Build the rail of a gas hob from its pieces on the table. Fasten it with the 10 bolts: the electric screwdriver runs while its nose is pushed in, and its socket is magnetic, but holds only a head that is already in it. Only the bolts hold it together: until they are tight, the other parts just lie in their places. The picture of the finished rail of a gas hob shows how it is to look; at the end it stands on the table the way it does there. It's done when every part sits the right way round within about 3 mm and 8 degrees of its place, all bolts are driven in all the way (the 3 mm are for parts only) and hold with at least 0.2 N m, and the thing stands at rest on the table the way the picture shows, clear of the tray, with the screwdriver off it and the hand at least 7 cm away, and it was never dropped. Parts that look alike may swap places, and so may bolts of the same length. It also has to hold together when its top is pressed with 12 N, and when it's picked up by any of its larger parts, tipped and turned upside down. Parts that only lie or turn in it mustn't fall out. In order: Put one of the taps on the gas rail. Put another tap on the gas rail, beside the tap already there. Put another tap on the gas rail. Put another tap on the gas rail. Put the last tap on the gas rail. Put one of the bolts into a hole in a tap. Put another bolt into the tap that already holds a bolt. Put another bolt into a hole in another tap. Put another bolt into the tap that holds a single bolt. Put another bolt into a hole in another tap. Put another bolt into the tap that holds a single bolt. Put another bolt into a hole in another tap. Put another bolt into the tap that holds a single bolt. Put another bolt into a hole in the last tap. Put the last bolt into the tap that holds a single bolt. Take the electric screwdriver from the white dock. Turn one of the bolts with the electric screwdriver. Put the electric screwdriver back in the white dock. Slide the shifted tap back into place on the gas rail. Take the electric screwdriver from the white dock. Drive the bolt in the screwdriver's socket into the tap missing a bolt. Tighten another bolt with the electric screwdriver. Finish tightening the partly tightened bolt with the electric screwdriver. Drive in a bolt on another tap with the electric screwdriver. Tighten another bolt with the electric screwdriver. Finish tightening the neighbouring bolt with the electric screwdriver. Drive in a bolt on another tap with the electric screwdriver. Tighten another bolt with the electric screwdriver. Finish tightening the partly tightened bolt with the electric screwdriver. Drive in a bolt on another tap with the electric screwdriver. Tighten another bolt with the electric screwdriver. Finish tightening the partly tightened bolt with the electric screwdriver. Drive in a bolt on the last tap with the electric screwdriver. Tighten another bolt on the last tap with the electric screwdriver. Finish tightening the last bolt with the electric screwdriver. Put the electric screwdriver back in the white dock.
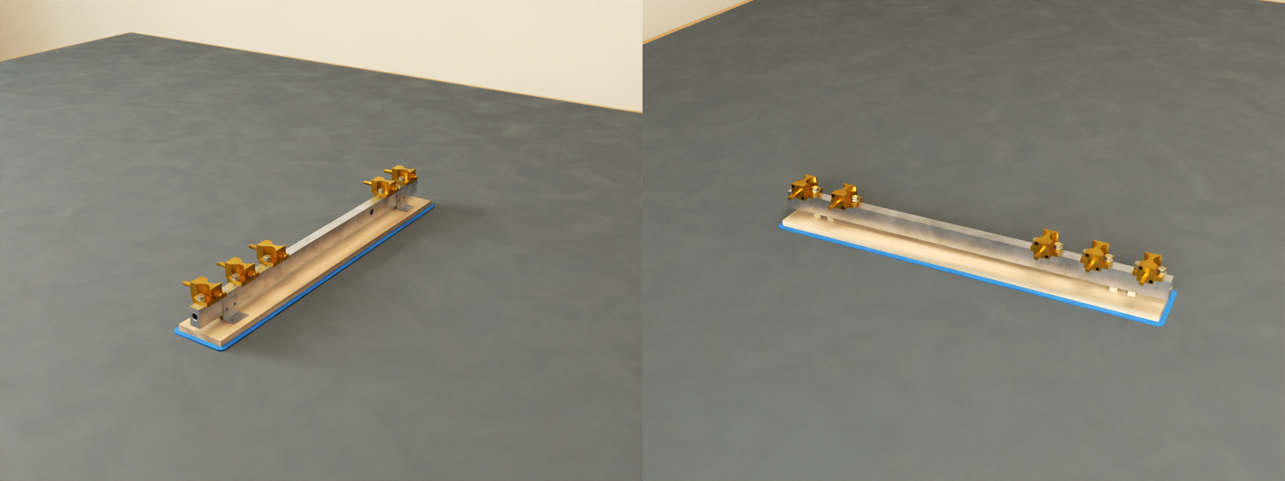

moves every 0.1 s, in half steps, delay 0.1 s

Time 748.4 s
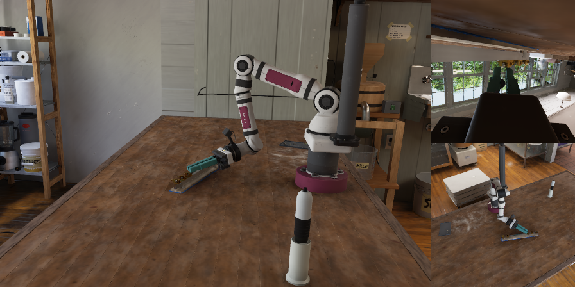C515 R483608566413525457544499410008

R499492499
R500488500
R500488500
R500492500
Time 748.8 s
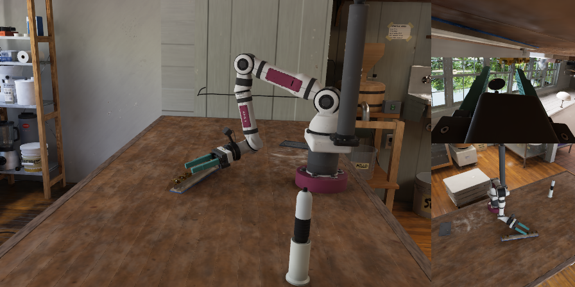C515 R483606566413525457544499410048

hold
hold
hold
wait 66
R500500500500500500468
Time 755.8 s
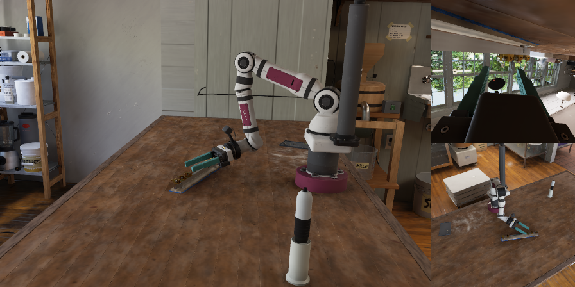C515 R483605566413525457544499410048

R509492508501500499500
R521482521503500494500
R537480545507500487500
R553482569511500477500
